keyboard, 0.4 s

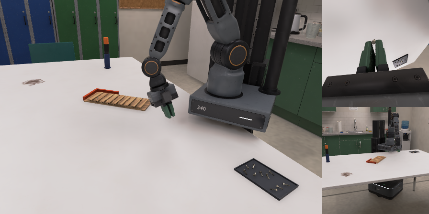R 46 394 820, 38 92 -11, 86 -30 40, 6. Base. Camera 469, 1 41 91, 100 -3 0

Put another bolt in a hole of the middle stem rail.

> a64 w55 i8 e9 j5 x6
